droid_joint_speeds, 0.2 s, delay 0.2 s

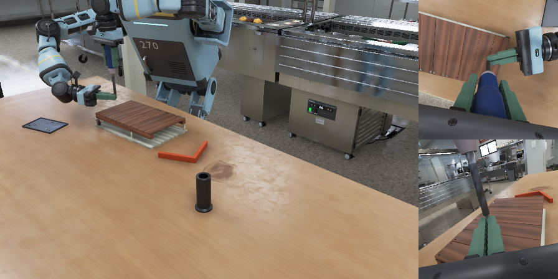R joints 114 28 -124 84 -153 -55 45, 477 7 115, -25 97 -3, 97 25 0, 2. L joints 140 15 -98 94 -70 87 65, 475 17 248, 0 0 -100, -22 -98 -1, 34. Torso joints 379. Base. Camera 1590 935 619, -81 -38 -44, -42 91 0

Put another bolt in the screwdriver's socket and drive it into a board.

[0.00, 0.00, 0.00, 0.00, 0.00, 0.00, 0.00, 0.97, 0.03, 0.01, 0.03, 0.00, 0.03, 0.03, 0.00, 0.82, 0.000, 0.000, 0.000, 0.00]
